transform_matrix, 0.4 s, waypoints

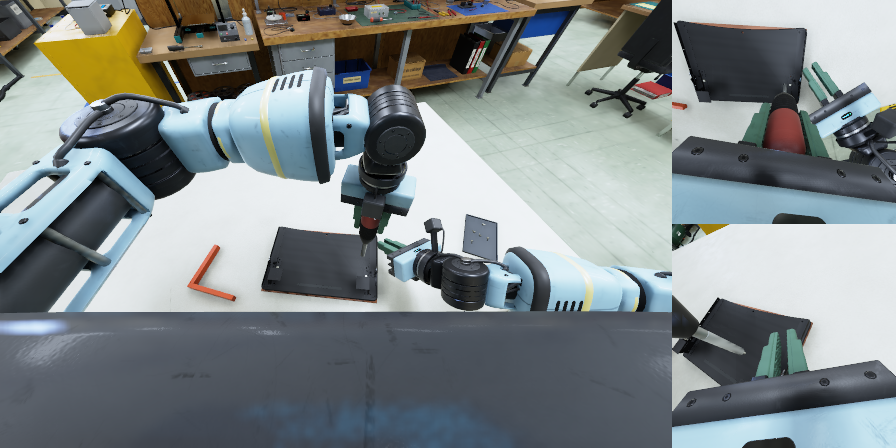R 426 -126 863, 67 46 -58, 47 -87 -14, 10. L 400 -67 994, -2 1 -100, -28 -96 0, 36. Base. Head 0 56. Camera 153 0 1363, 56 0 -83, 0 -100 0
right matrix: 0.567 0.473 0.674 0.426 0.176 -0.869 0.462 -0.126 0.805 -0.143 -0.576 0.863; gripper: 0.010
left matrix: 0.959 -0.283 -0.019 0.400 -0.283 -0.959 0.006 -0.067 -0.020 -0.001 -1.000 0.994; gripper: 0.036
base: 0.000 0.000 0.000
head: -0.001 0.978

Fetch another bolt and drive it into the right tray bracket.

right matrix: 0.814 0.224 0.537 0.446 0.082 -0.958 0.276 -0.221 0.576 -0.180 -0.798 0.851
left matrix: 0.993 -0.114 -0.020 0.394 -0.114 -0.993 -0.001 -0.094 -0.020 0.003 -1.000 0.950; gripper: 0.000
